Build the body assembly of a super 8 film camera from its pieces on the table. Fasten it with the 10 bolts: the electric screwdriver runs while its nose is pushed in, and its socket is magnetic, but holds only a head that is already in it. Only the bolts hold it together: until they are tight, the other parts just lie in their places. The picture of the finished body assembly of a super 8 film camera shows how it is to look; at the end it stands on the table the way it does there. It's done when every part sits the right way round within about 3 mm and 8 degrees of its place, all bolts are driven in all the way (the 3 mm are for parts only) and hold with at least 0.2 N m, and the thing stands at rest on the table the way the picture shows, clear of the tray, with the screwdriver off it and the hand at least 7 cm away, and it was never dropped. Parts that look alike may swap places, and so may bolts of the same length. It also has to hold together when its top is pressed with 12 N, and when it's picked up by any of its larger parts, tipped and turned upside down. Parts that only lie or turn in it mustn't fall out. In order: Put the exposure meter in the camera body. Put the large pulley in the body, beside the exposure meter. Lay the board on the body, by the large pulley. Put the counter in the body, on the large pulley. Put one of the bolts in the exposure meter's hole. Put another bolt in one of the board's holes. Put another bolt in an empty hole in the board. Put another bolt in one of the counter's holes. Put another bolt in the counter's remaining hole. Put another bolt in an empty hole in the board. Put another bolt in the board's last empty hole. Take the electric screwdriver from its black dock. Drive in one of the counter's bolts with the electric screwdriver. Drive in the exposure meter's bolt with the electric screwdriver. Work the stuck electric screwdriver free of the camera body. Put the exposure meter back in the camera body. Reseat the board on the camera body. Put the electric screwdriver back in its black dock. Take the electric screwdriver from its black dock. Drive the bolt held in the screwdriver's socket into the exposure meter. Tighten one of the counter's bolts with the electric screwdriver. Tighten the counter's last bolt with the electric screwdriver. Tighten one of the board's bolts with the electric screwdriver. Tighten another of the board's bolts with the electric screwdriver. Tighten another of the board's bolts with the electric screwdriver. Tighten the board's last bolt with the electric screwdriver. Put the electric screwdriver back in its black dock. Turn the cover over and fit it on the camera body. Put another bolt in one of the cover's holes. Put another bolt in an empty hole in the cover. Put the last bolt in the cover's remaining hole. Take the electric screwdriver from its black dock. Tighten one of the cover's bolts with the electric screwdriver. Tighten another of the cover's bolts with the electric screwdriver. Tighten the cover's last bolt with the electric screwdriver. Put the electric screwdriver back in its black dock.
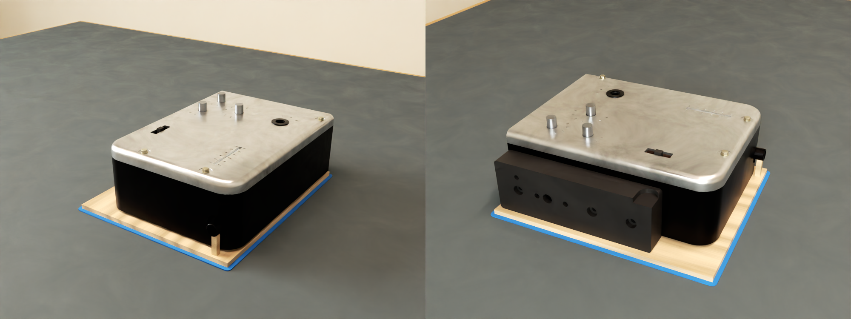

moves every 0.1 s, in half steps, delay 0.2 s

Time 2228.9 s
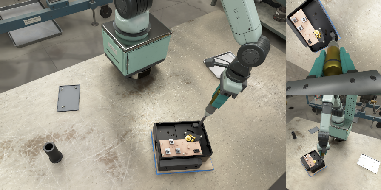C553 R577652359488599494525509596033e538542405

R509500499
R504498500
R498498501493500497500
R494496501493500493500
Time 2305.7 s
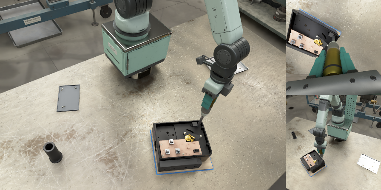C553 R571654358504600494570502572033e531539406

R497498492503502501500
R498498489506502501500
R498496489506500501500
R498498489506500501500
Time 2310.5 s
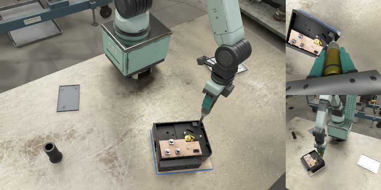C553 R571654357503600496570501571033e531539405

hold
hold
hold
hold
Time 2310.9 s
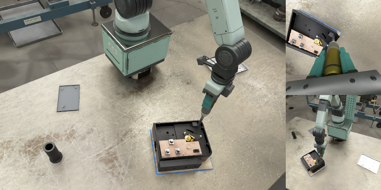C553 R571654357503600496570501571033e532539405

R493498497499500498500
R491498501496500498500
R491498501496502498500
hold
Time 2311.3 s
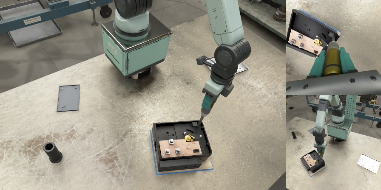C553 R571654357504600495570501572033e531539405

R496498493
R497498492504500502500
R500498488505500504500
R500498488505500504500
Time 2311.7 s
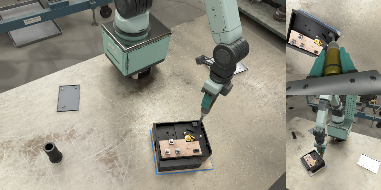C553 R571654358504600494570501571033e531539406

R498496489504500502500
hold
R492498495
R492498498498502497500
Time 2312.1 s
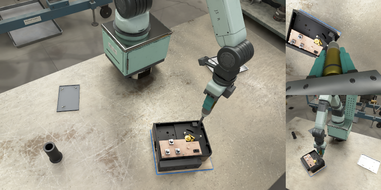C553 R571654357502600497570501572033e532540404

R488498500497502495500
R489498502495502496500
hold
R493498497499500498500
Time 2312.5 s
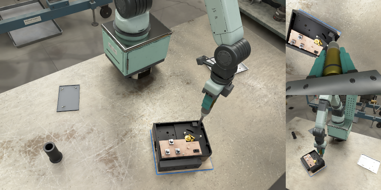C553 R570654358504600494570501571033e531539406

R494498494502500499500
R496498490504500502500
R500498488505500504500
R500498488505502504500
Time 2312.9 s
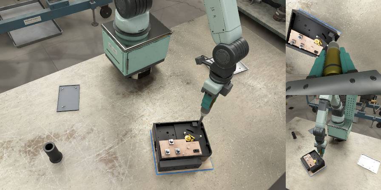C553 R571654357504600495570501571033e531539405

R499498491504502502500
hold
R494496494
R492498498498500497500
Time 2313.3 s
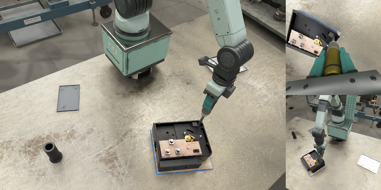C553 R571654357502600497570501571033e532540404

R490498499
hold
hold
hold
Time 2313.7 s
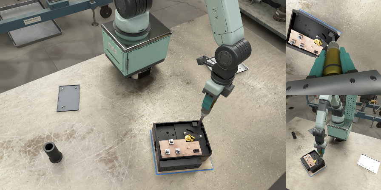C553 R571654357503600496570501571033e531539405

hold
hold
hold
hold
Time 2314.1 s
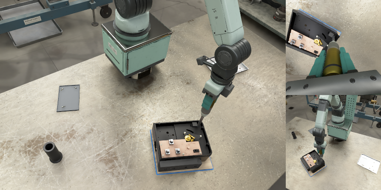C553 R571654357503600496570501572033e531539405

hold
hold
R495496496
R498498497498502501500
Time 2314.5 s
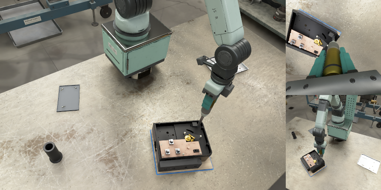C553 R571654357503600496570501571033e531539405

R499498498
R499498498498500504500
hold
hold
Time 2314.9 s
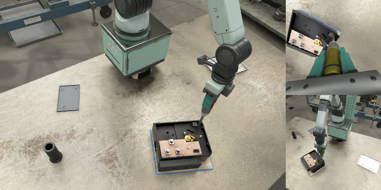C553 R571654358502600495570502571033e532539406

hold
hold
hold
hold
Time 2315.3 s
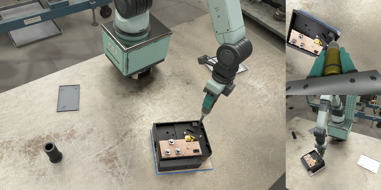C553 R571654358502600494570503571033e533539406

hold
hold
hold
R498496497498502501500
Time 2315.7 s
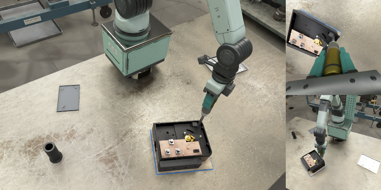C553 R571654358502600494570503571033e533539406

R499496498495502503500
R499498498
R498498497497500502500
hold
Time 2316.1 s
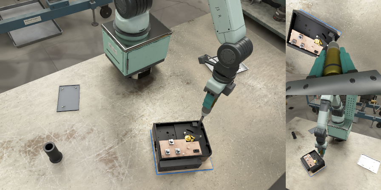C553 R572654358501600493570504571033e533539407

hold
hold
hold
hold
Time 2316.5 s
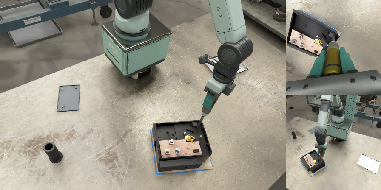C553 R572654358501600493570504571033e533539407

hold
hold
R498500497498500501514
R497500495498500501509
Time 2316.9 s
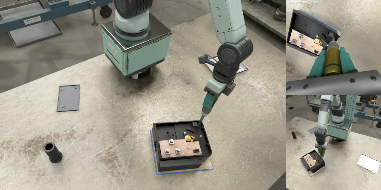C553 R572654358501600493570504571033e533539407

hold
hold
hold
hold
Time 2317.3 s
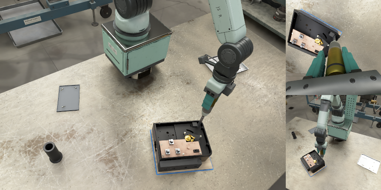C553 R571654358500600493570505571042e533539407

hold
hold
hold
hold
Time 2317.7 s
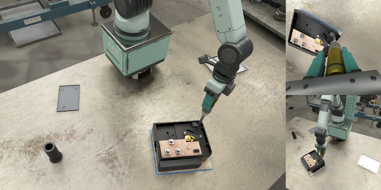C553 R571654358500600492570505571042e534539407

hold
hold
hold
hold
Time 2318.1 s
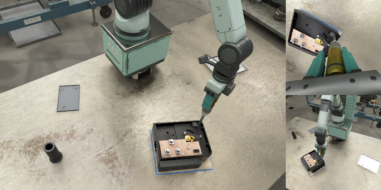C553 R571654358500600492570506571042e534539407

hold
hold
hold
hold
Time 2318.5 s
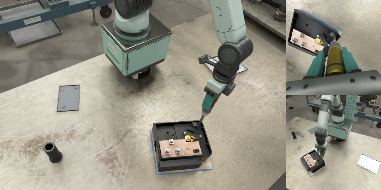C553 R572654358500600492570506571042e534539407

hold
hold
hold
hold
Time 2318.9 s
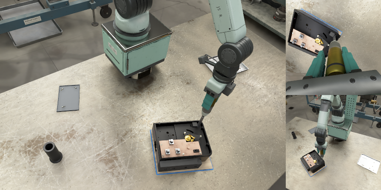C553 R572654358500600492570506571042e534539407

hold
hold
hold
hold
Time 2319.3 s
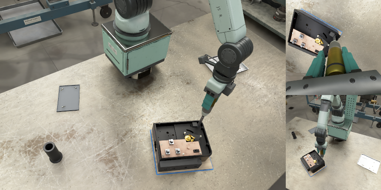C553 R572654358500600492570506571042e534539407

hold
hold
hold
hold
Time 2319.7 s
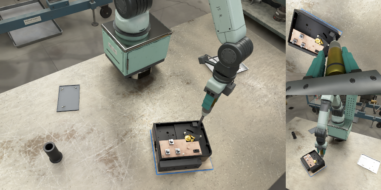C553 R572654358500600492570506571042e534539407

hold
hold
hold
hold
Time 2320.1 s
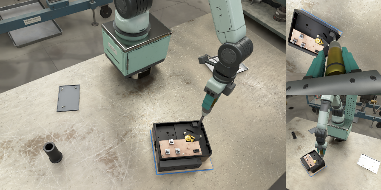C553 R572654358500600492570506571042e534539407

hold
hold
hold
hold
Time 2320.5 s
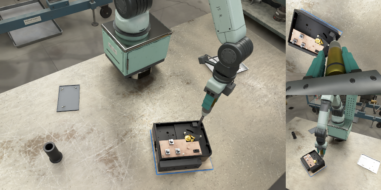C553 R572654358500600492570506571042e534539407

hold
hold
hold
hold
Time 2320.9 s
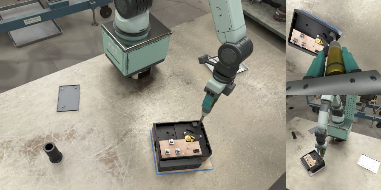C553 R572654358500600492570506571042e534539407

hold
hold
hold
hold
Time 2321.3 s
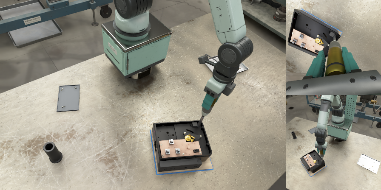C553 R572654358500600492570506571042e534539407

hold
hold
hold
hold
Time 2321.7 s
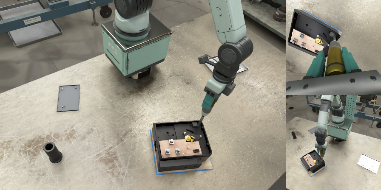C553 R572654358500600492570506571042e534539407

hold
hold
hold
hold
